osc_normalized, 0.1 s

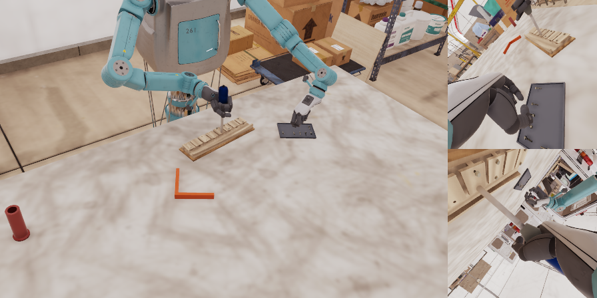R 528 -127 156, 94 -33 -5, 33 94 -1, 0, tips 37 63 103, 20 34 73, 5 33 72. L 617 174 44, -1 0 -100, -22 97 0, 5, tips 18 -32 106, 18 -61 108, 7 -44 74. Base. Camera 1548 -922 1060, -61 47 -64, 57 82 6

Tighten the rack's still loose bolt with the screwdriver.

[0.000, 0.000, 0.000, 0.000, 0.000, 0.000, 1.00, 0.000, 0.000, 0.000, 0.000, 0.000, 0.000, 0.000, 0.000, 0.000, 0.000, 0.000, 0.000, 0.000, 0.000, 0.000, 0.89, 0.000, 0.000, 0.000, 0.000, 0.000, 0.000, 0.000, 0.000, 0.000, 0.000, 0.000, 0.000]
